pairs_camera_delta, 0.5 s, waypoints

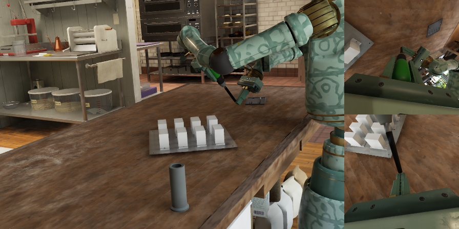R 291 -58 1730, -56 82 -13, -47 -19 86, 1. L 184 -164 1652, 58 68 46, 52 -74 43, 34. Base. Camera 476, -7 -97 -25

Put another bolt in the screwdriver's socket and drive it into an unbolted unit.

R: position x=-2 y=-3 z=-2 rotation rx=-0.2 ry=-0.4 rz=+0.6 grip=-1 | L: position x=+0 y=-2 z=-3 rotation rx=+0.3 ry=-0.1 rz=+0.0 grip=-33
